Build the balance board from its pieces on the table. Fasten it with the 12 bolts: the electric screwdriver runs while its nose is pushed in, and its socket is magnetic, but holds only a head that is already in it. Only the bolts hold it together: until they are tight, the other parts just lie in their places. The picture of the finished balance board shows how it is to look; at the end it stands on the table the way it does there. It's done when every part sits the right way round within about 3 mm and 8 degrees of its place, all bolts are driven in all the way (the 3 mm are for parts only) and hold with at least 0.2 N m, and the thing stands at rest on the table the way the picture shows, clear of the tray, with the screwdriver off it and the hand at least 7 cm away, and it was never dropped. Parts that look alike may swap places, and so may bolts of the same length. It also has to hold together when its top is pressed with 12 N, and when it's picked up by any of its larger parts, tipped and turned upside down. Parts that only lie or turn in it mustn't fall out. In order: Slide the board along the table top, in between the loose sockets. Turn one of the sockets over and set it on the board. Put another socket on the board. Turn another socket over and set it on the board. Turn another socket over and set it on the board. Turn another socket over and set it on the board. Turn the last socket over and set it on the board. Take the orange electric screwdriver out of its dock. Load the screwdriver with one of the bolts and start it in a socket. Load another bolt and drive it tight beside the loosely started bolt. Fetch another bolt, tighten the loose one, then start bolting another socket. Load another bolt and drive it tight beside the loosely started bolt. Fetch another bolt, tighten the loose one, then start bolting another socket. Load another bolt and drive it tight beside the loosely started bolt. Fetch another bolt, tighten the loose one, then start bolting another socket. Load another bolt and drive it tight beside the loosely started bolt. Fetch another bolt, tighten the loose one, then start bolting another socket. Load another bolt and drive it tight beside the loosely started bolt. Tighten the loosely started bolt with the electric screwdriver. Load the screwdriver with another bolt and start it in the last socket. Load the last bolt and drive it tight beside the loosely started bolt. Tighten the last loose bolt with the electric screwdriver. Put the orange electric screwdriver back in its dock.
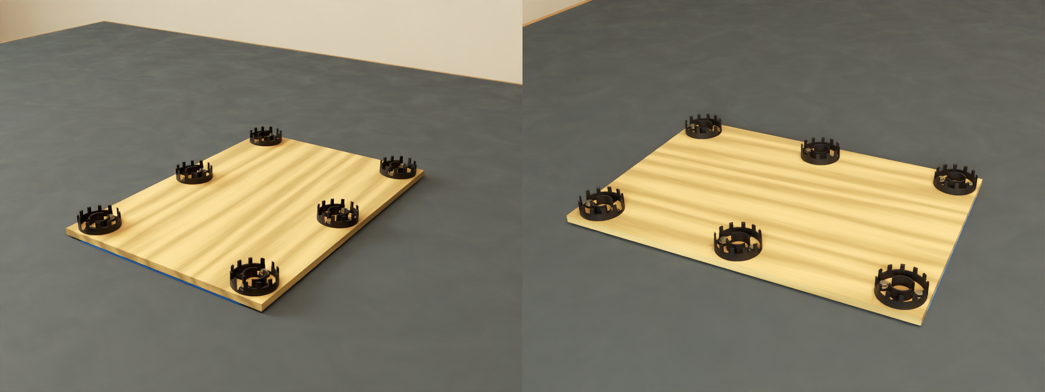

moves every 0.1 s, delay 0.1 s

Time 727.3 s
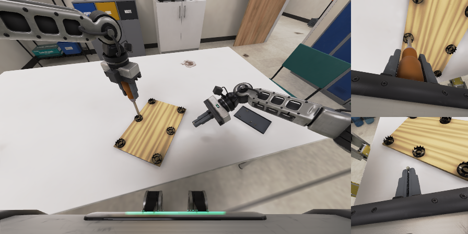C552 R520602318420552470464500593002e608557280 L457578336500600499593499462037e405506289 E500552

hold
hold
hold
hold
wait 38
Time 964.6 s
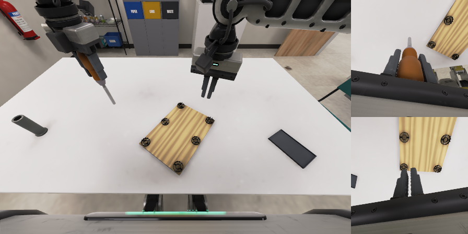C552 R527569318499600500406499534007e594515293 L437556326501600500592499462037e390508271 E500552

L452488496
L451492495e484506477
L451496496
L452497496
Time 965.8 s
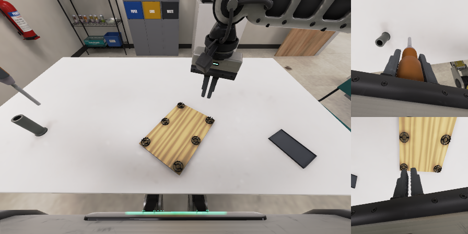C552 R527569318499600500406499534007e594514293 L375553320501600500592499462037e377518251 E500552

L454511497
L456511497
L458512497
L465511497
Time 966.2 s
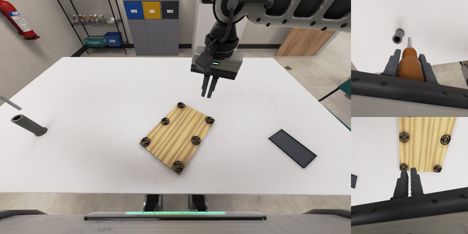C552 R527569318499600500406499534007e594514292 L355557318501600499592499462037e377519252 E500552

L474511498
L485508500
L493506501
hold
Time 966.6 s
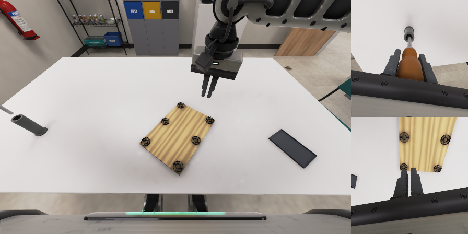C552 R527569318499600500406500534007e594514292 L345562317501600499592499462037e377520254 E500552

L500500500
hold
L500499500
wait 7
L500500499
L501502499
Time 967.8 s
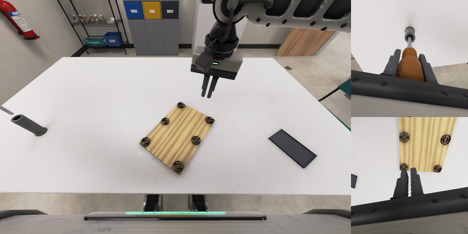C552 R527569318499600500406500534007e594514293 L344563317500600500592500462037e377520255 E500552

L501506498
L501512497
L500519497
L500526498
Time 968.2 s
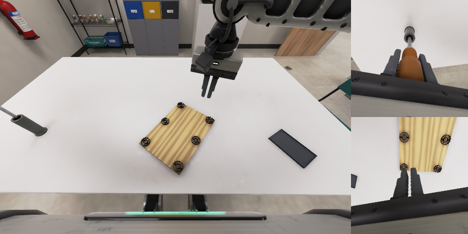C552 R527569318499600500406499534007e594514293 L344569316500600500592500462037e376523252 E500552

L500531499e498505497
L500534499
L501531500
L500527499
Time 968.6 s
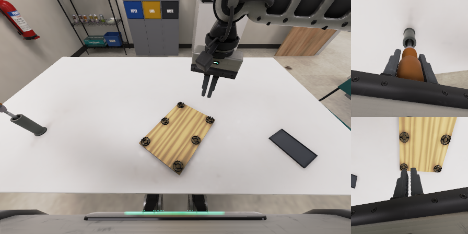C552 R525561318499600500406499534007e593507292 L343574317500600499592499461037e374517252 E500552

L500521500
L500515500
L500509500
L500505500
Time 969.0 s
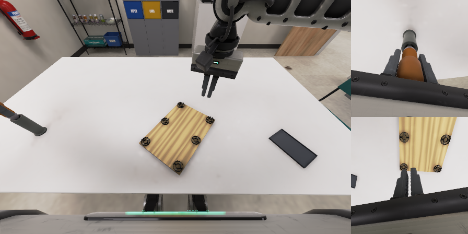C552 R525561318499600500406499534007e593507292 L343583317500600499592500461037e374520252 E500552

L500503500
hold
L500500499
hold
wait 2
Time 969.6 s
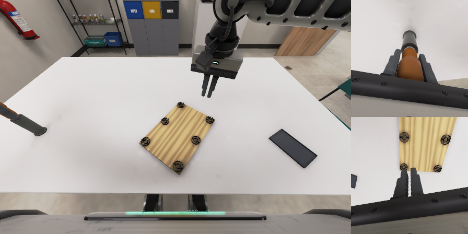C552 R525561318499600500406500534007e593507292 L343584317500600500592500461037e374520252 E500552

hold
hold
L500500499
L500501499
L500502500
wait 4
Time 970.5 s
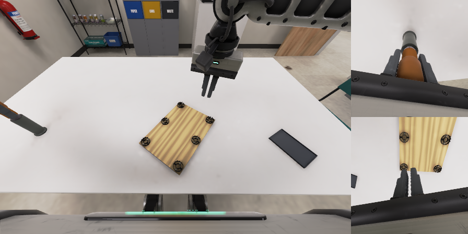C552 R525561318499600500406499534007e593507292 L343585317500600500592500461037e374520253 E500552

hold
L500501499499500500523
hold
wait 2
L501498500
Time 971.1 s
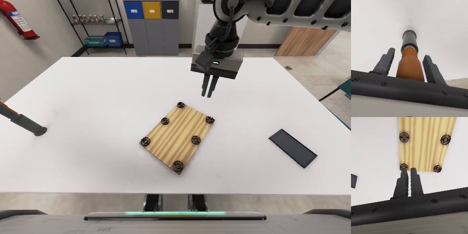C552 R525561318499600500406499534007e593507292 L343585317500600499592499461060e374520253 E500552

L500496500
L500491500
L500484500
L500476500500500500503
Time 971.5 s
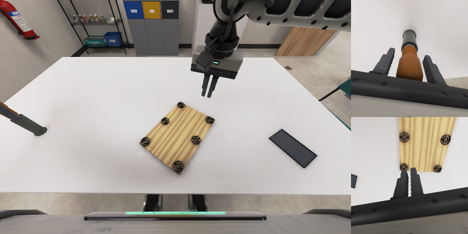C552 R525561318499600500406499534007e593507292 L343581317500600499592499461060e374520252 E500552

L501468499
L501461500500500500504
L499455501
L499453502500500500503
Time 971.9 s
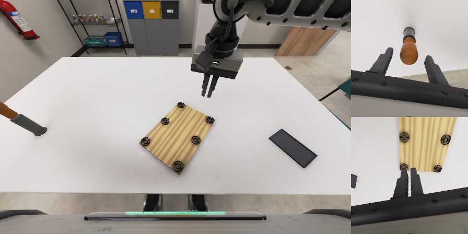C552 R525561318499600500406499534007e593507292 L343567317500600499592499461067e374517252 E500552

L500458501
L500466500
L500477499
L500486499
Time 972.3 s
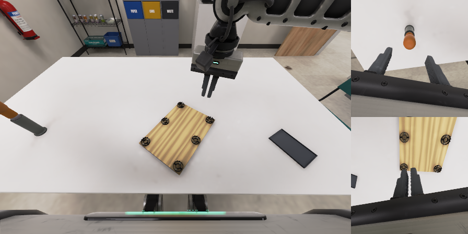C552 R525561318499600500406499534007e593507292 L343549317500600500592499461070e376511255 E500552

hold
L500499500
L500500500
hold
